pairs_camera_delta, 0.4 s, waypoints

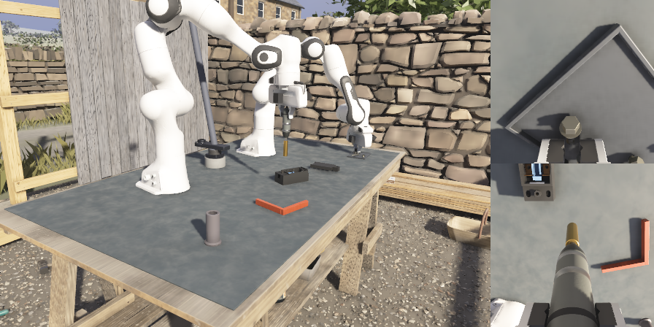R 157 -186 1404, -1 97 26, 49 23 -84, 31. L 628 -77 2074, -2 96 27, 26 27 -93, 10. Camera 490, 2 -96 -27

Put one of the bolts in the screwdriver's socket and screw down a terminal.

R: position x=+0 y=-1 z=+0 grip=-31 | L: position x=+10 y=+3 z=+4 rotation rx=+0.0 ry=+0.0 rz=+0.0
